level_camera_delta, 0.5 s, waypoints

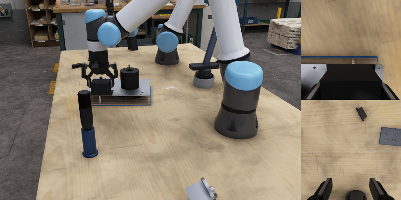R -216 209 1579, 1 100 0, -24 0 97, 65. L -205 427 1093, 0 100 1, -100 0 0, 84. Camera 510, 0 41 91, 100 0 0

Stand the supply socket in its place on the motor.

R427567505500479500500 L512444477500501500500
